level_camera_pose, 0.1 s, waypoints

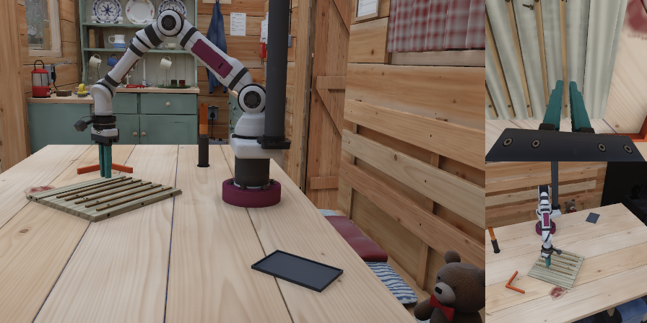R -402 337 1290, -1 100 -1, -76 0 65, 12. Camera 1149, 1 22 98, 100 -2 0
R399584572499600499424500565012

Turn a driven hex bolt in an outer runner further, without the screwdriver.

R408586585500600500427500568012
